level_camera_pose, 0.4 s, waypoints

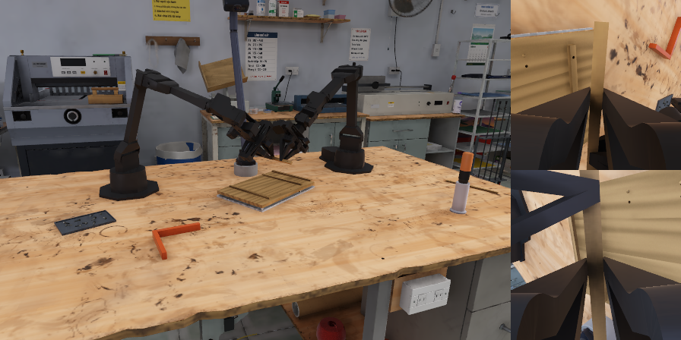R 53 322 1222, 50 71 49, -50 70 -50, 9. L 92 324 1200, -50 71 -50, -50 -71 -50, 6. Camera 1230, 0 29 96, 100 -1 0
R513580556550571549450570450009 L523581550450571450450429450006

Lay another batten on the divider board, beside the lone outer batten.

R513580556550571550450570450000 L523581550450571450450429450021
